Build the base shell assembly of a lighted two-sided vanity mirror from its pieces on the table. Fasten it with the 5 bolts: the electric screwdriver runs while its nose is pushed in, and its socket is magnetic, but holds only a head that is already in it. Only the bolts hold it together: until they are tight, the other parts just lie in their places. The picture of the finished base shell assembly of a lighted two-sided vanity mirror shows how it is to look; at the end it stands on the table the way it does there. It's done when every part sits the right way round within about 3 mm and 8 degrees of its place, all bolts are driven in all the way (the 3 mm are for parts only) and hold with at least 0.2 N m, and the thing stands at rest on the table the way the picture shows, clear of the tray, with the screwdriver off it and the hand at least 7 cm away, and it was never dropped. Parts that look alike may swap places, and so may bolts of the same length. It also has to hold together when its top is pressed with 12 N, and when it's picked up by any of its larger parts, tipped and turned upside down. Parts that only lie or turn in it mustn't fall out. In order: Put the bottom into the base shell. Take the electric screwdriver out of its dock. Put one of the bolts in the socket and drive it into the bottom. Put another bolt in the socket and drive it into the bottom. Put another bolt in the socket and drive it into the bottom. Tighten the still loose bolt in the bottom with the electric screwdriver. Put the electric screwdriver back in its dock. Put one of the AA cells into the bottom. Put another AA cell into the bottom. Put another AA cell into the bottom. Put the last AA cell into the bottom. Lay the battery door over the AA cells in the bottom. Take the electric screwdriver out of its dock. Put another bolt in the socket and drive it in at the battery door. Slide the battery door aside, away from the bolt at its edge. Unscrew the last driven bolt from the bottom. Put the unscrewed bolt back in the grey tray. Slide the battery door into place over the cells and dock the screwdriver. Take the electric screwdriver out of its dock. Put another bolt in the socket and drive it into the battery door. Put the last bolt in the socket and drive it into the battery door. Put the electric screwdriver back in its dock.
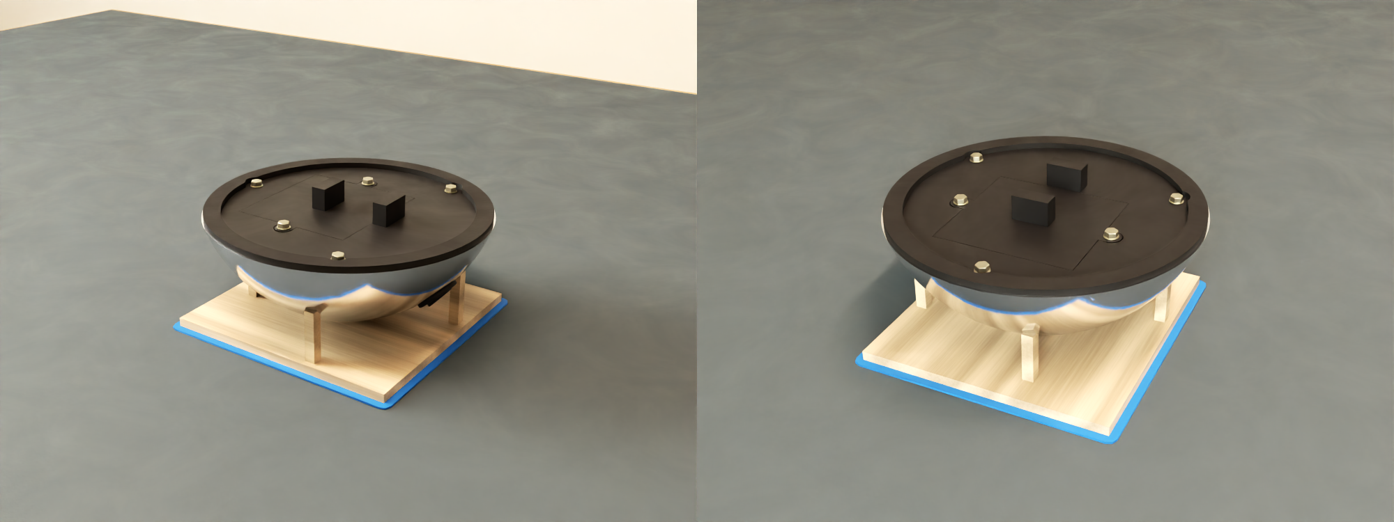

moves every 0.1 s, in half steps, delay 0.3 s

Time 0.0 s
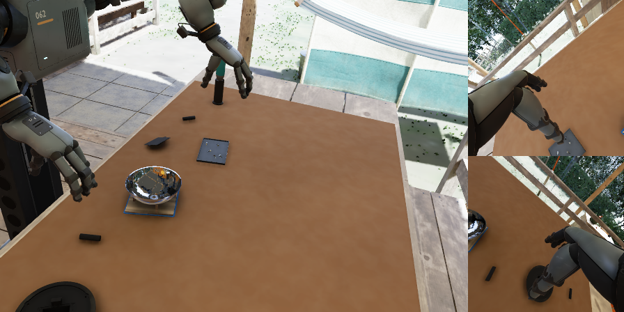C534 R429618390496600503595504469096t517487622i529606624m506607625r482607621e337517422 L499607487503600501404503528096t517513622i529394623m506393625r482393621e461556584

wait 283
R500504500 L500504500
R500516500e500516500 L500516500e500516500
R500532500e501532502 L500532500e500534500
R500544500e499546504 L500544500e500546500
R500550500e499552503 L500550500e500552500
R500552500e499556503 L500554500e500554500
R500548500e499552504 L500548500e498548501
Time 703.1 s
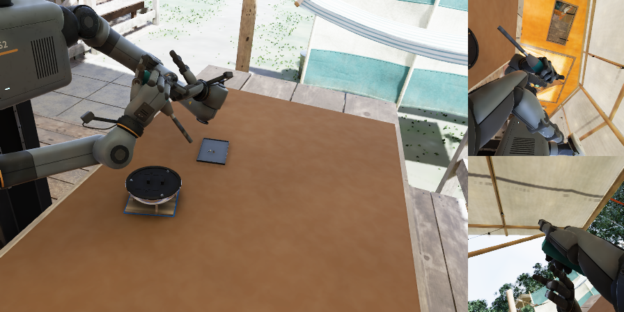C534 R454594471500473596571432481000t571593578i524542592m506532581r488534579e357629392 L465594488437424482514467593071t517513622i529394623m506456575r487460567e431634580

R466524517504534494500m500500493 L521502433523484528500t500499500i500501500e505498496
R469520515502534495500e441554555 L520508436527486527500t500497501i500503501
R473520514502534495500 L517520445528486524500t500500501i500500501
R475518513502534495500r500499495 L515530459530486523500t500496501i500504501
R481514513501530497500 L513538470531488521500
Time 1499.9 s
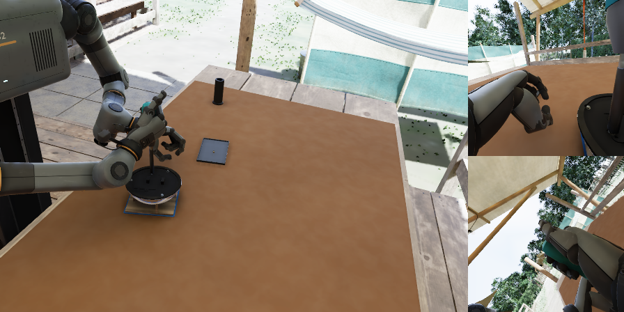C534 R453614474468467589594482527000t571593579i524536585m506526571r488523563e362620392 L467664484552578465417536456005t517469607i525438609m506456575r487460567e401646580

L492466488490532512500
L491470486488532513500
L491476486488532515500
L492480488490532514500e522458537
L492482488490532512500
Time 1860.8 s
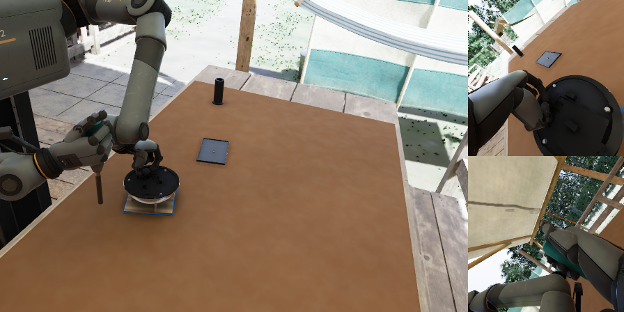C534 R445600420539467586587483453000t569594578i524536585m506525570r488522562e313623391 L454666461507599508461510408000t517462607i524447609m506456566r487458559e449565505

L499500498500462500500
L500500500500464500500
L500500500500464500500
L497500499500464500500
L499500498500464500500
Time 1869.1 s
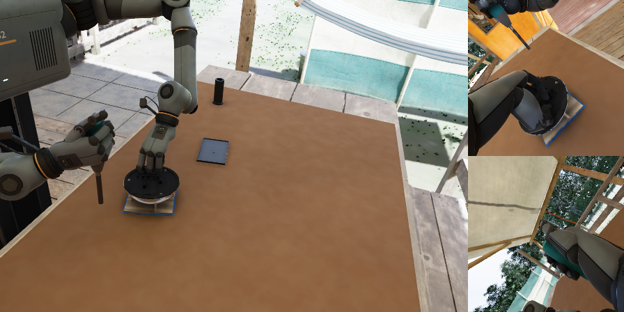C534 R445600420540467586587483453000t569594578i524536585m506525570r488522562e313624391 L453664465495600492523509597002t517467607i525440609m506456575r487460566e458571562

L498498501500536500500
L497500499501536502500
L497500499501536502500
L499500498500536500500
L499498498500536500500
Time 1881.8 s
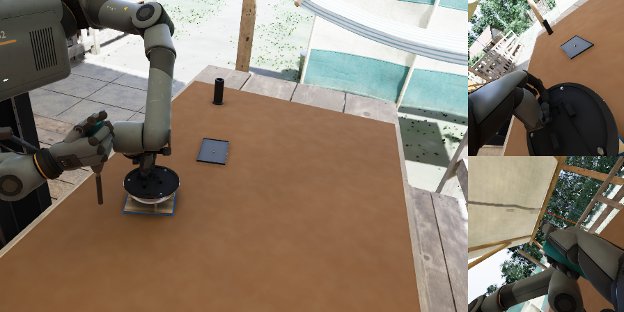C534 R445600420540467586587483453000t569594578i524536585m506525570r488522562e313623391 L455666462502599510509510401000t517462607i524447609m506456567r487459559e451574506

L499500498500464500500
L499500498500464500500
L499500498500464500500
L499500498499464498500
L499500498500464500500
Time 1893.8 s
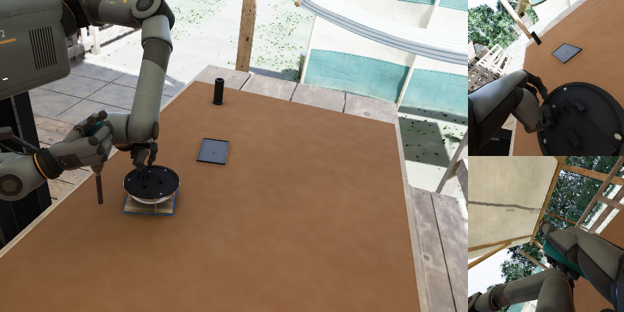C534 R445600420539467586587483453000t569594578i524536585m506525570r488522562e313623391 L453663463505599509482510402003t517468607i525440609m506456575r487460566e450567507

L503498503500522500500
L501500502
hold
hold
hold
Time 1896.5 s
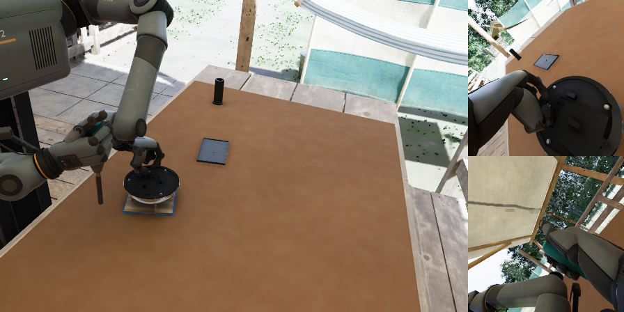C534 R445600420539467586587483453000t569594578i524536585m506525570r488522562e313623391 L454665461508599506453509412003t517468607i525440609m506456575r487460566e450565507

hold
hold
hold
hold
hold
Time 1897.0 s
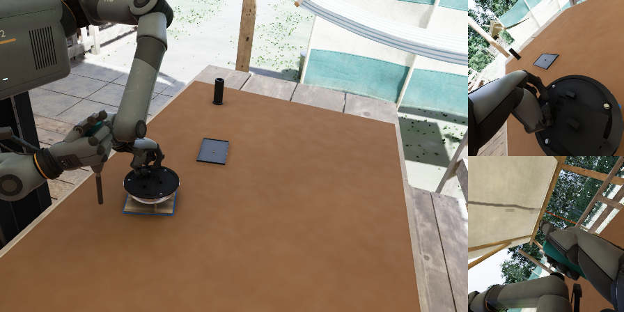C534 R445600420539467586587483453000t569594578i524536585m506525570r488522562e313623391 L454666461508599506453509412003t517468607i525440609m506456575r487460566e450565506

hold
L500500500
L500502500
hold
hold
L500500500
hold
hold
hold
hold
hold
L499500503
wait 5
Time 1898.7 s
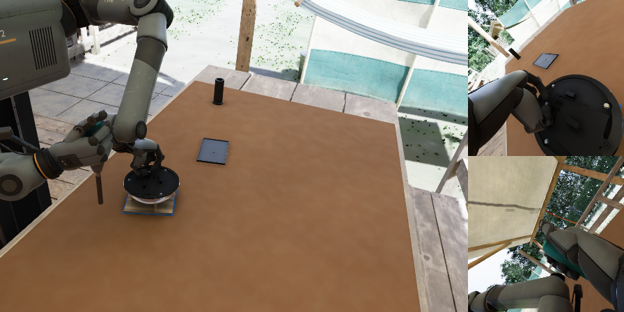C534 R445600420539467586587483453000t569594578i524536585m506525570r488522562e313623391 L454666461508599506453509412003t517468607i525440609m506456575r487460566e450566506

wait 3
Lt500496501i500504500
Li499505500
Lt500496500i499505500
Lt500496500i499505500
Lt500496500i499505500
Lt500501499i500501499
Lt501499498i500502498m500500499r500500499
Lt502498498m500500497r500500497
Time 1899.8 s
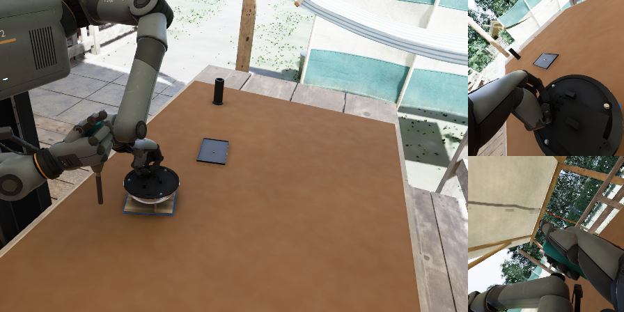C534 R445600420539467586587483453000t569594578i524536585m506525570r488522562e313623391 L454666461508599506453509412000t517463608i525446609m506456575r487460566e450566506

Lt501496498i500503498
Lt501497499m500500497r500500497
Lm500500497r500500497
Lm500500497
Lm500500497r500500497
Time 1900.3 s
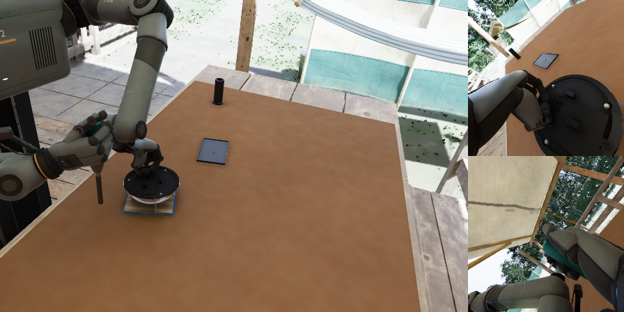C534 R445600420539467586587483453000t569594578i524536585m506525570r488522562e313623391 L454666461508599506453509412000t517463607i524447608m506456572r487460564e450566506

Lm500500497r500499498
hold
Lr500499499
hold
L498498501500494500500
L500500500502480499500
L500500500502468499500
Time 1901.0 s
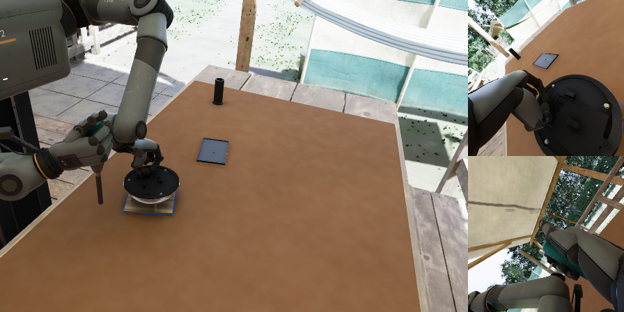C534 R445600420539467586587483453000t569594578i524536585m506525570r488522562e313623391 L454666461508599506453509412000t517462607i524447608m506456567r487458559e450566506

L499500498500464500500
L499500498498464501500i500503498
L498500501500464500500
L500498500500464500500
L499498498500464500500
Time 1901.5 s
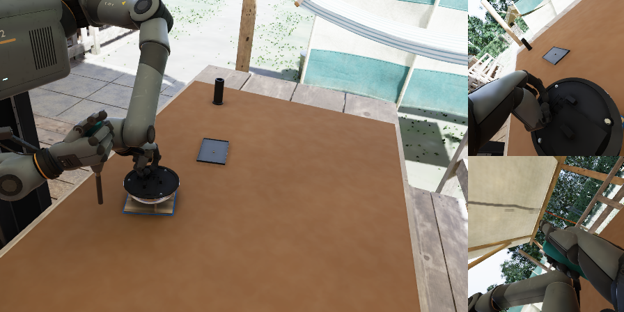C534 R445600420540467586587483453000t569594578i524536585m506525570r488522562e313623391 L455666461506599509475510404000t517462607i524447608m506456567r487458559e450569506

L499498498500464500500t500498499
L498500501500464500500
L500500500498462501500
L500500500498462501500
L500500500500464500500
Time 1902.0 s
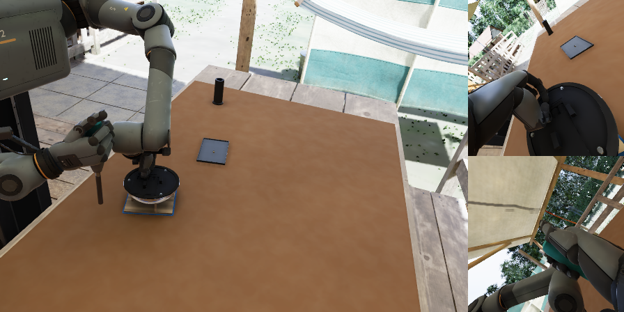C534 R445600420540467586587483453000t569594578i524536585m506525570r488522562e313623391 L455666462502599511513510401000t517462607i524447608m506456567r487458559e451575507

L500500500500464500500
L500500500500464500500
L500500500500464500500
L500500500500464500500
L502500499500464500500
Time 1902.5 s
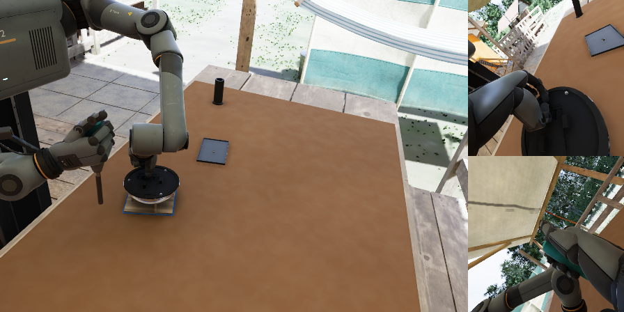C534 R445600420540467586587483453000t569594578i524536585m506525570r488522562e313623391 L455666462499599510543510410000t517462607i524447608m506456567r487458559e452579509

L502500499500464500500
L500500500498464501500
L500500500498464501500
L500500500500464500500i500503499
L500500500500464500500
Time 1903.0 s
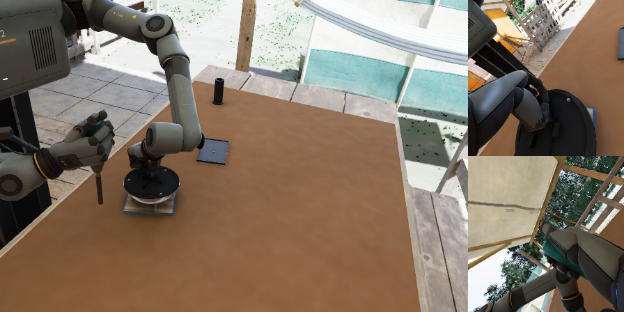C534 R445600420540467586587483453000t569594578i524536585m506525570r488522562e313623391 L456666463496599510571510430000t517462607i524447608m506456567r487458559e454582513

L502500499500464500500
L500500500500464500500
L500500500498462501500
L500498500498462501500
L500498500500464500500
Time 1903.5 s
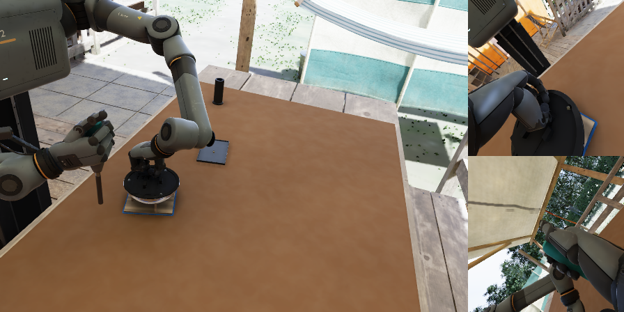C534 R445600420539467586587483453000t569594578i524536585m506525570r488522562e313623391 L456666463493599508590510458000t517463607i524448608m506456567r487458559e456584519

L502500499500464500500
L502500499498464501500
L503500501498464501500
L501500502500464500500
L501500502500464500500
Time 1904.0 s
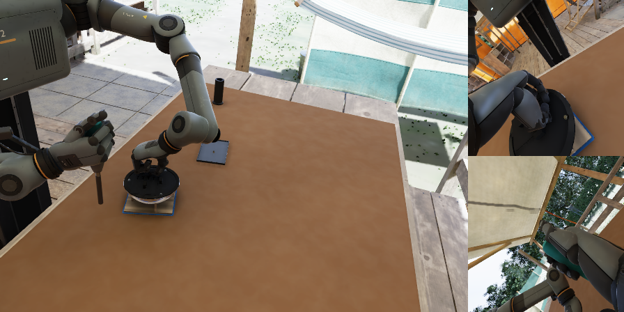C534 R445600420539467586587483453000t569594578i524536585m506525570r488522562e313623391 L455666464491599504599510495000t516463607i524448608m506456567r487458559e459585529

L501500502500464500500
L500500500500464500500i500503498
L500498500498464501500e503492537
L501498502498462501500
L503500501500464500500
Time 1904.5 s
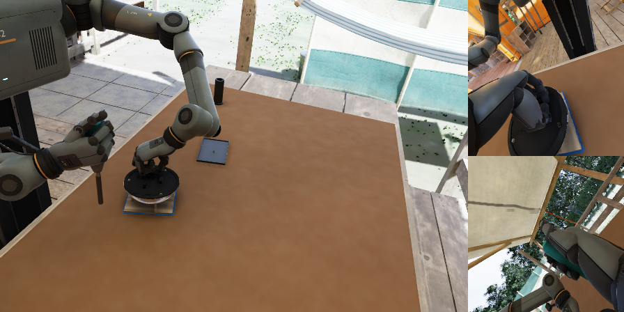C534 R445600420539467586587483453000t569594578i524536585m506525570r488522562e313623391 L455666465490600502596509525000t516463607i524448608m506456567r487458559e460585537

L503500501500464500500
L501500502498464501500
L499500503498464501500
L501500502500464500500
L501500502500464500500t502497500
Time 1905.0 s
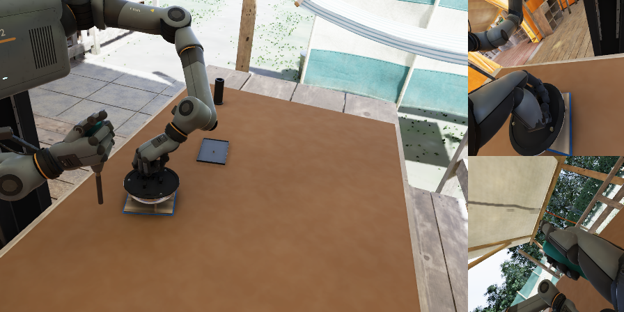C534 R445600420539467586587483453000t569594578i524536585m506525570r488522562e313623391 L454666465490599497580509560000t516463607i524448608m506456567r487458559e460583549

L501500502500464500500
L501498502500464500500
L501498502499464498500
L500500500497462499500
L498500501498464501500
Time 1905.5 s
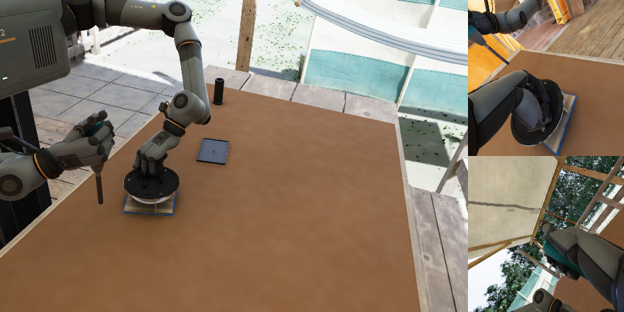C534 R445600420539467586587483454000t569594578i524536585m506525570r488522562e313623391 L454666465492600495555509583000t517463607i524448609m506456567r487458559e459581558

L499500503500464500500
L500500500500464500500
L500500500500464500500
L498502501500464500500
L499502503500464500500
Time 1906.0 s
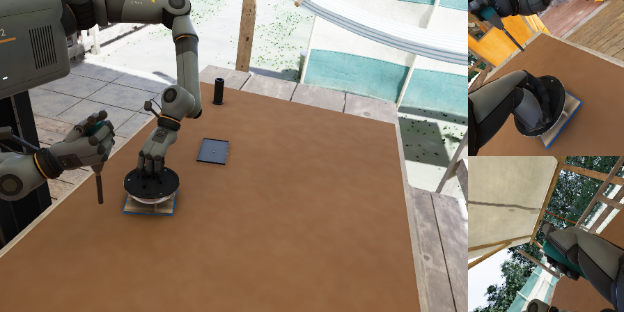C534 R445600420539467586587483454000t569594578i524536585m506525570r488522562e313623391 L453666465494600492526509596000t517463607i524448609m506456567r487458559e458577562

L499502503500464500500
L501502502500470500500
L501502502500484500500
hold
hold
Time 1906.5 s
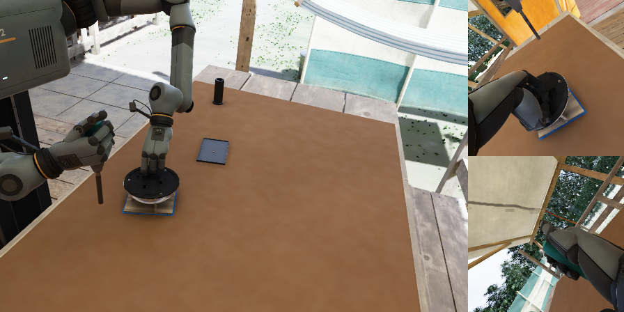C534 R445600420539467586587483453000t569594578i524536585m506525570r488522562e313623391 L452666464497599490493510599000t517463607i524447608m506456567r487458559e458566560

hold
hold
hold
hold
hold
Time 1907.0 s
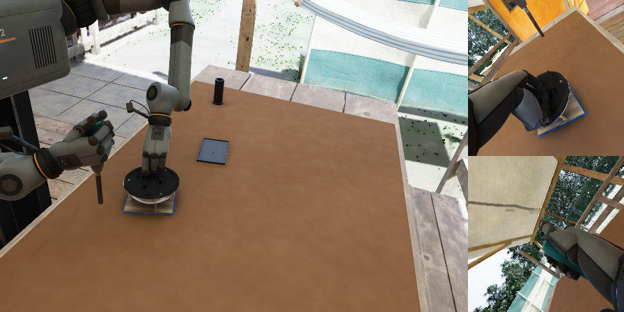C534 R445600420539467586587483453000t569594578i524536585m506525570r488522562e313623391 L452666464497599490488510599000t517463607i524447608m506456567r487458559e458563557

hold
hold
hold
hold
hold
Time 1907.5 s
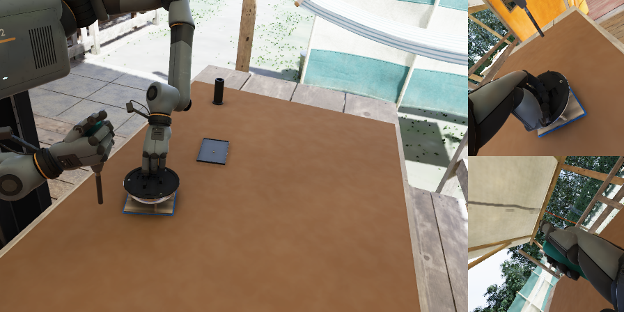C534 R445600420539467586587483453000t569594578i524536585m506525570r488522562e313623391 L452666464497599490488510599000t517463607i524447608m506456567r487458559e458563557

hold
hold
hold
hold
hold
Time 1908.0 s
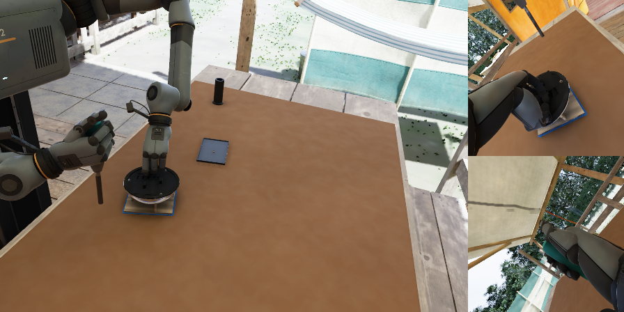C534 R445600420539467586587483453000t569594578i524536585m506525570r488522562e313623391 L452666464497599490488510599000t517463608i524447608m506456567r487458559e458563557

hold
Li500503499
Lt502497498
hold
hold
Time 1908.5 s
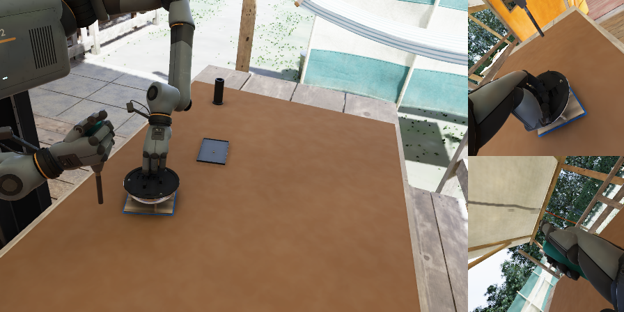C534 R445600420539467586587483453000t569594578i524536585m506525570r488522562e313623391 L452666464497599490488510599000t517463608i524448608m506456567r487458559e458563557

Li500502499
hold
hold
hold
hold
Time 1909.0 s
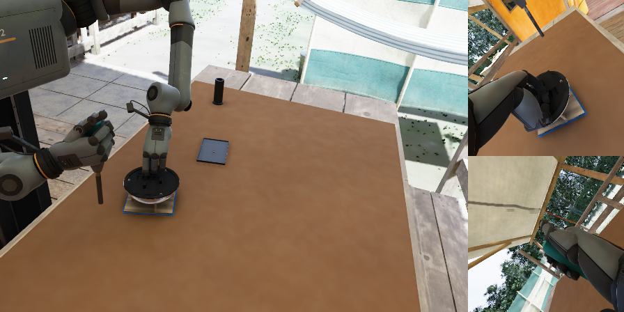C534 R445600420539467586587483453000t569594578i524536585m506525570r488522562e313623391 L452666464497599490488510599000t517463607i524448608m506456567r487458559e458563557

hold
hold
Lt501496499i500503499
hold
hold
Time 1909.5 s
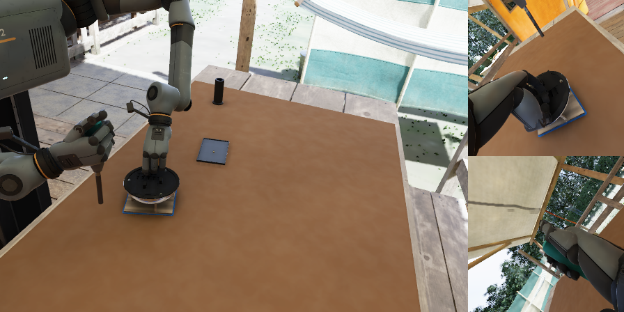C534 R445600420539467586587483453000t569594578i524536585m506525570r488522562e313623391 L452666464497599490488510599000t517464607i524448608m506456567r487458559e458563557

hold
hold
hold
hold
hold
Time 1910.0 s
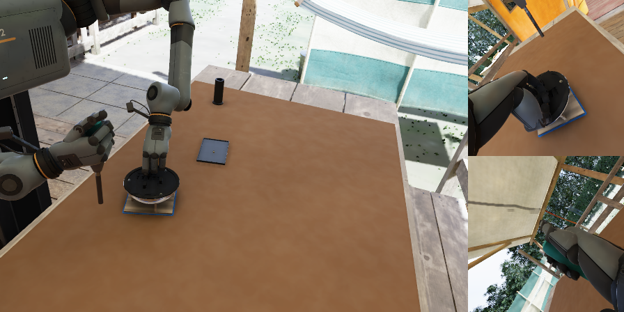C534 R445600420539467586587483453000t569594578i524536585m506525570r488522562e313623391 L452666464497599490488510599000t517464607i524448608m506456567r487458559e458563557

hold
hold
hold
hold
hold
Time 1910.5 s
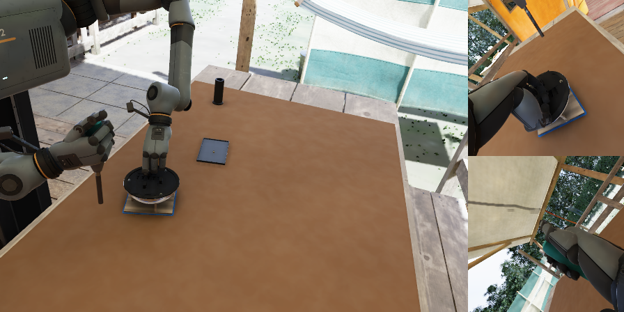C534 R445600420539467586587483453000t569594578i524536585m506525570r488522562e313623391 L452666464497599490488510599000t517464607i524448609m506456567r487458559e458563557

hold
hold
hold
hold
hold
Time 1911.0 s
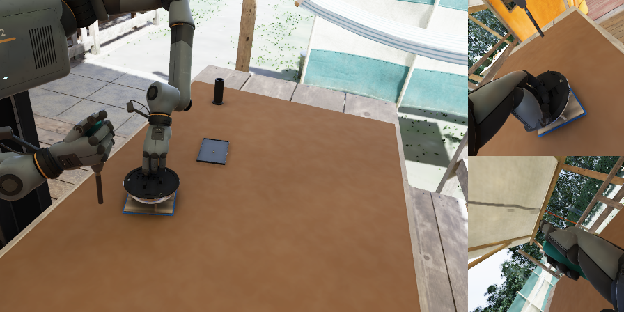C534 R445600420539467586587483453000t569594578i524536585m506525570r488522562e313623391 L452666464497599490488510599000t516464608i524448609m506456567r487458559e458563557

hold
hold
hold
Lt502495498
hold
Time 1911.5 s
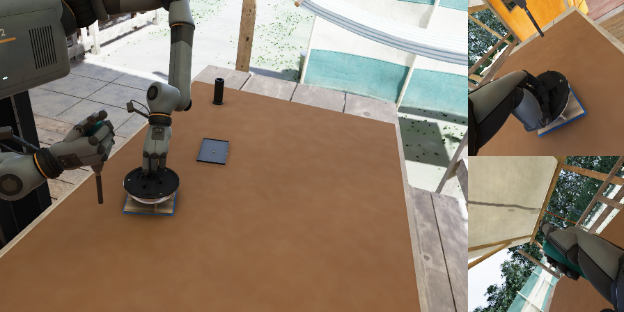C534 R445600420539467586587483453000t569594578i524536585m506525570r488522562e313623391 L452666465497599490488510599000t516464608i524449608m506456567r487458559e458563558

Li500502499
hold
hold
hold
hold
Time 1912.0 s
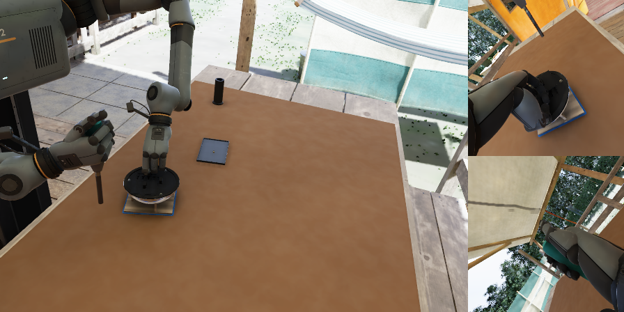C534 R445600420539467586587483453000t569594578i524536585m506525570r488522562e313623391 L452666465497599490489510599000t516464608i524449608m506456567r487458559e458563558

Lm500499499
hold
hold
hold
L499500496i500502498m500500499r500499499
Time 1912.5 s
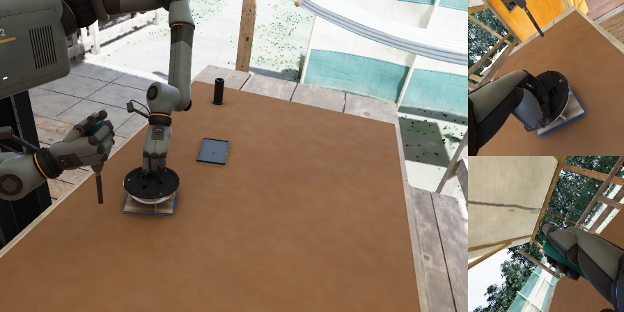C534 R445600420539467586587483453000t569594578i524536585m506525570r488522562e313623391 L452666465497599490489510599000t517464608i524449608m506455566r487458559e458563558

Lr500499498
Lm500500498
Lt502494498
Lr500500499
hold
